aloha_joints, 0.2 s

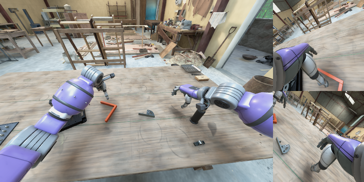R joints 54 74 -33 122 46 -45 36, 520 -274 144, 26 5 -97, 93 25 26, 70, tips 15 4 125, 24 89 125, 6 89 126, -10 40 66. L joints 78 22 -37 86 18 -89 56, 653 163 115, 3 -10 -99, -91 -41 1, 71, tips 16 12 123, 15 -105 124, 7 -43 75, -10 -40 66. Torso joints 387. Base. Head -5 41. Camera 184 -7 515, 75 -7 -65, -9 -100 0
[1.368, 0.390, -0.654, 1.499, 0.309, -1.551, 0.980, 0.74, 0.016, 0.012, 0.123, 0.015, -0.105, 0.124, 0.007, -0.043, 0.075, -0.010, -0.040, 0.066, 0.945, 1.295, -0.582, 2.127, 0.807, -0.787, 0.621, 0.73, 0.015, 0.004, 0.125, 0.024, 0.089, 0.125, 0.006, 0.089, 0.126, -0.010, 0.040, 0.066, 0.387, 0.000, 0.000, 0.000, -0.086, 0.711]

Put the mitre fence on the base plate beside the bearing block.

[1.340, 0.383, -0.666, 1.509, 0.296, -1.531, 0.986, 0.52, 0.016, -0.004, 0.127, 0.015, -0.089, 0.128, 0.007, -0.043, 0.074, -0.010, -0.040, 0.066, 0.945, 1.295, -0.582, 2.127, 0.807, -0.786, 0.621, 0.73, 0.015, 0.004, 0.125, 0.023, 0.090, 0.125, 0.006, 0.089, 0.126, -0.010, 0.041, 0.065, 0.387, 0.000, 0.000, 0.000, -0.086, 0.711]
